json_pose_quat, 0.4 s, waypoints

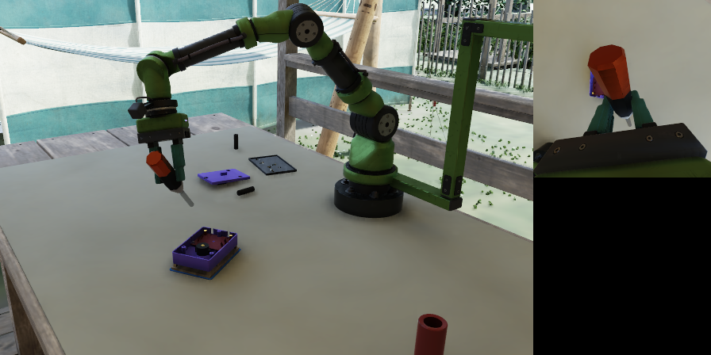R 501 -63 157, 6 33 -94, 75 -64 -17, 33. Camera 923 906 548, -53 -77 -35, -83 56 1
{"arm": {"position": [0.501, -0.063, 0.157], "rotation": [0.140, -0.899, -0.402, -0.097], "gripper": 0.033}}

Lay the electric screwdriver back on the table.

{"arm": {"position": [0.499, -0.097, 0.089], "rotation": [0.020, -0.949, -0.296, 0.103], "gripper": 0.023}}
